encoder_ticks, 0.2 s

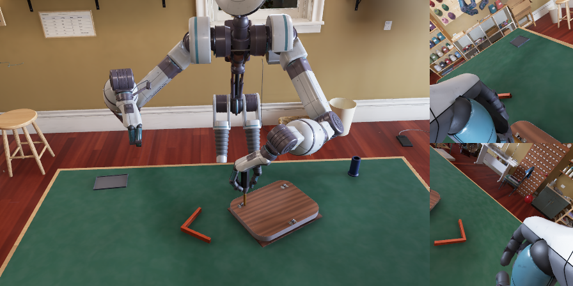R joints 38 49 13 122 58 -96 7, 605 -437 1056, 0 0 -100, 98 22 1, 3, tips 24 42 133, 27 75 135, 9 55 93. L joints 68 22 -42 93 73 -84 -41, 699 -23 906, -1 -2 -100, -3 100 -2, 22, tips 26 -38 153, 34 -81 154, 9 -80 154. Torso joints 476. Base. Camera 1793 -144 1795, -85 0 -53, 2 100 -3
2479,2603,2194,3432,2704,959,2123,3,24,42,133,27,75,135,9,55,93,2827,2297,1569,3102,2877,1088,1586,22,26,-38,153,34,-81,154,9,-80,154,476,0,0,2048

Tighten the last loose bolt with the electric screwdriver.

2480,2603,2193,3431,2704,959,2123,2,24,42,133,27,75,135,9,55,93,2825,2297,1568,3100,2877,1090,1583,7,25,-64,144,32,-68,150,8,-70,150,476,0,0,2048
